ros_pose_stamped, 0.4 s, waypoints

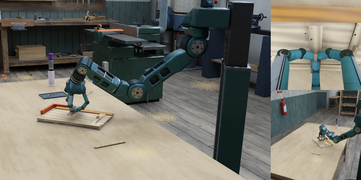R 612 135 44, 1 0 -100, -80 60 0, 9, tips 0 -14 136, 11 6 135, -10 6 135. Base. Camera 102 1718 593, 14 -96 -26, -99 -15 3
pose: {position: {x: 0.6124, y: 0.1352, z: 0.0437}, orientation: {x: -0.447, y: 0.895, z: 0.001, w: 0.004}}
gripper: {position: 0.0085}
thumb: {thumb_x: 0.0000, thumb_y: -0.0135, thumb_z: 0.1359}
index: {index_x: 0.0106, index_y: 0.0061, index_z: 0.1354}
middle: {middle_x: -0.0103, middle_y: 0.0060, middle_z: 0.1353}
base: {forward: 0.0000, left: 0.0000, turn_left: 0.000}

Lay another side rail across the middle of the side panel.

pose: {position: {x: 0.6140, y: 0.1280, z: 0.0371}, orientation: {x: -0.439, y: 0.899, z: 0.000, w: 0.002}}
gripper: {position: 0.0000}
thumb: {thumb_x: 0.0000, thumb_y: -0.0105, thumb_z: 0.1339}
index: {index_x: 0.0078, index_y: 0.0042, index_z: 0.1332}
middle: {middle_x: -0.0096, middle_y: 0.0061, middle_z: 0.1348}
